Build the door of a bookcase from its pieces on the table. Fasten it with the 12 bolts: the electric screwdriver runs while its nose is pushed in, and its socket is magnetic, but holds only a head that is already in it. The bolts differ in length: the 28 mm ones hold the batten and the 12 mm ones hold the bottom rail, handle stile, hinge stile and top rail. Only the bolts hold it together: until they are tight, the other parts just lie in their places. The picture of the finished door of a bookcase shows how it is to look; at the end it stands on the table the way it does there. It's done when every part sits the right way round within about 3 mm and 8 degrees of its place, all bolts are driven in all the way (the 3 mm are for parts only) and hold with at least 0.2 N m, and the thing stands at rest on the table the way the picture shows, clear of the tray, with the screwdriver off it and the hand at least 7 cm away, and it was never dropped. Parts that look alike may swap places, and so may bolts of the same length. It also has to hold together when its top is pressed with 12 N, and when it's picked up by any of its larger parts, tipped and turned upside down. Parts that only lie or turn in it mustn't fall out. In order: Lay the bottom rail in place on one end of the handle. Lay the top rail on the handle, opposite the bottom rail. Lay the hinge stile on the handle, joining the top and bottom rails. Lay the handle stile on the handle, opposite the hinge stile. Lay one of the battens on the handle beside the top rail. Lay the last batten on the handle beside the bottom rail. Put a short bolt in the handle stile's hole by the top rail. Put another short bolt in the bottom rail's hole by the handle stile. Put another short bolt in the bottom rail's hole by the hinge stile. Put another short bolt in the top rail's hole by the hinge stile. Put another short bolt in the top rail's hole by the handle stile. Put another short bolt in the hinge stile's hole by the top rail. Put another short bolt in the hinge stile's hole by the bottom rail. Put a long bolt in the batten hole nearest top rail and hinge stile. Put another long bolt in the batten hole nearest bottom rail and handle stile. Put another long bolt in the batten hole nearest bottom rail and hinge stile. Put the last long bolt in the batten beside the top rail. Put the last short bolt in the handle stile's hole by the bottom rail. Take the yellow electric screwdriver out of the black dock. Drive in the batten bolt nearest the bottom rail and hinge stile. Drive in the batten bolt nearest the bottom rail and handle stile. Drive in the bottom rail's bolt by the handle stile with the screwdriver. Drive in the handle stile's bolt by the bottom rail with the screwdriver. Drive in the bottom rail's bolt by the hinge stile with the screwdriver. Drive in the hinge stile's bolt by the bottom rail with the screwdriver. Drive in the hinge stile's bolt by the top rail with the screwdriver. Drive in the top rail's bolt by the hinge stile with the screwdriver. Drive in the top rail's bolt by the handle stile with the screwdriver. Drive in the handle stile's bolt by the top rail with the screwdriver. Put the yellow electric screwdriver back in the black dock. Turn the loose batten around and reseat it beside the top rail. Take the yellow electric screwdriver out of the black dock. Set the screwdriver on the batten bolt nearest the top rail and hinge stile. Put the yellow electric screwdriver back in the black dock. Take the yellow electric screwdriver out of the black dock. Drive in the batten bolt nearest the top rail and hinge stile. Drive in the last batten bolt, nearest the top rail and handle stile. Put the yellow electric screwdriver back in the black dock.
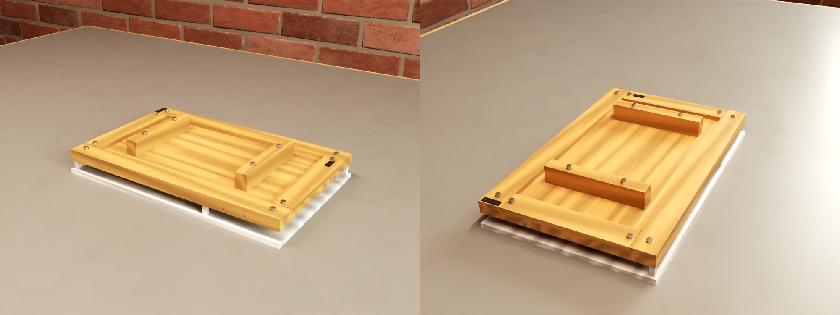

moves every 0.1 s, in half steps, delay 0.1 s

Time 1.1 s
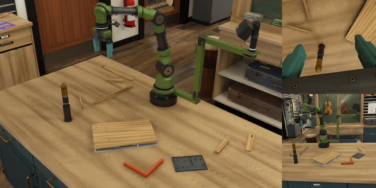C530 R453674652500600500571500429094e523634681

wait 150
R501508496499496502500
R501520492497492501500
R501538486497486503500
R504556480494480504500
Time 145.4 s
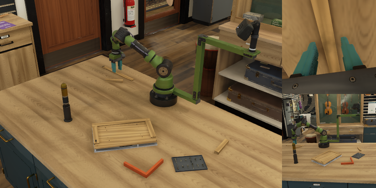C530 R459760777501600500431500428045e474669708

hold
hold
hold
hold
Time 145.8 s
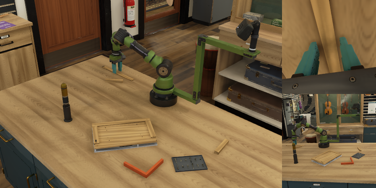C530 R459762777500600499431499428041e473671709

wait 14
R500502500e494508493
R498504499
R498506499e490514494
R500508500
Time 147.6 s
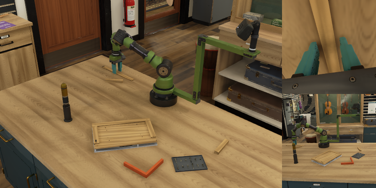C530 R459763777500600499431499428041e472672708

R500508500e490514494
R500510500
hold
hold
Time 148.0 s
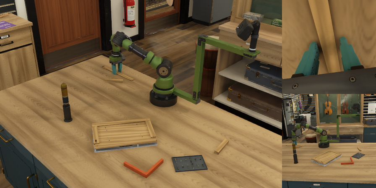C530 R459764777500600499431499428041e470675707

R500500500503498499460
hold
R500500500500500500500
hold
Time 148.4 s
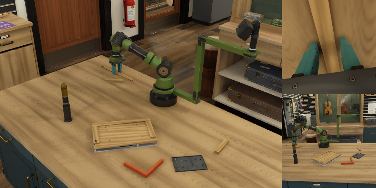C530 R459764777500600501431501427039e470675707

hold
hold
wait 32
R500496500
R500492500
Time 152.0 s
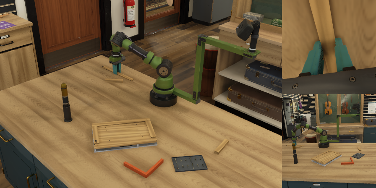C530 R459764777500600500431500428025e470675707

R501484498
R501478496500498500500e502490490
R503474486500492500500
R504474474500484500500
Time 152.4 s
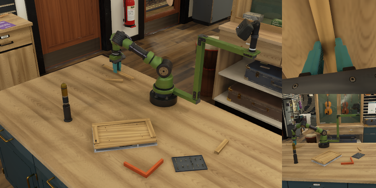C530 R460761776500600500432500427025e471674706

R505478461500476500500
R507482451498470499500
R510486444498466499500
R512488438500462500500
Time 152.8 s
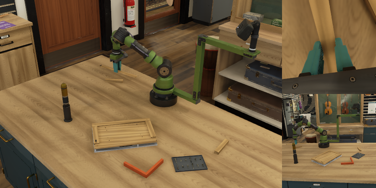C530 R461756767500600500447500415025e474666699

R510488437500462500500
R510486437500462500500e528464457
R511486440499462497500
R510486437499464497500
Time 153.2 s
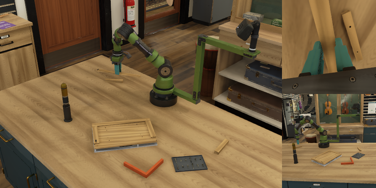C530 R463753754500600500474500404025e480657690

R510488437500464500500
R510488437500462500500
R509488439498462499500
R509488439498462499500
